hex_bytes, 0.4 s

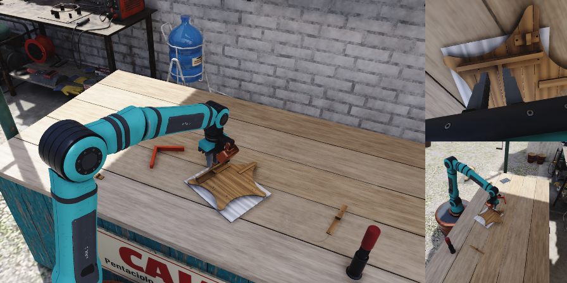R 17 891 1032, -1 100 1, 72 0 69, 22. Base. Camera 1732, 1 61 79, 100 -2 0

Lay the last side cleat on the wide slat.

A0160971F804802509CD7800800800
